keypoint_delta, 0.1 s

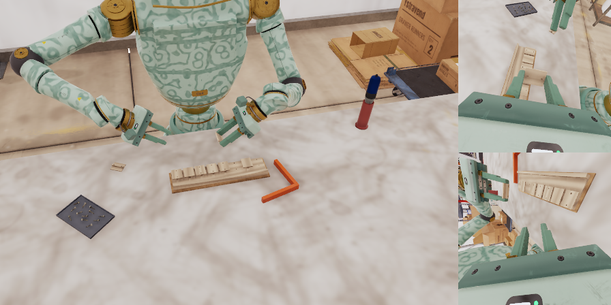R -201 818 936, 77 61 18, -44 72 -54, 26. L -19 820 934, -76 62 -17, -23 -1 97, 40. Base. Camera 1711, 0 69 73, 100 0 0

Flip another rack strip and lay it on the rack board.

R478494504469545500464529488 L488495493537536497533536517 B500500500
